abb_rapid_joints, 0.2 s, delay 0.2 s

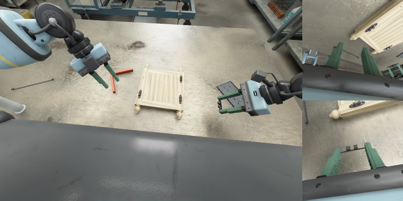R joints 98 80 -80 124 -72 56 -51, 401 -260 861, 6 59 -80, 100 -9 1, 51. L joints 106 55 -73 113 -71 84 88, 432 185 916, -20 -42 -89, 54 -80 25, 39. Torso joints 371. Base. Head 5 63. Camera 190 6 1253, 46 4 -89, 10 -100 0
T_ROB_R: MoveAbsJ [97.8,80.2,-80.4,124.3,-72.3,55.9,-50.7], vmax, fine, tool0;
T_ROB_R: g_MoveTo 50.8;
T_ROB_L: MoveAbsJ [105.6,55.1,-72.7,112.9,-71.5,83.8,87.6], vmax, fine, tool0;
T_ROB_L: g_MoveTo 39.5;
Set_torso [371.0];
Set_base [0.0,0.0,0.0];
Set_head [5.5,62.6];

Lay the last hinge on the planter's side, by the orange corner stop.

T_ROB_R: MoveAbsJ [98.8,69.5,-84.0,124.4,-72.1,43.0,-39.6], vmax, fine, tool0;
T_ROB_R: g_MoveTo 47.7;
T_ROB_L: MoveAbsJ [104.3,47.4,-72.1,107.9,-69.4,80.0,74.9], vmax, fine, tool0;
T_ROB_L: g_MoveTo 33.5;
Set_torso [369.8];
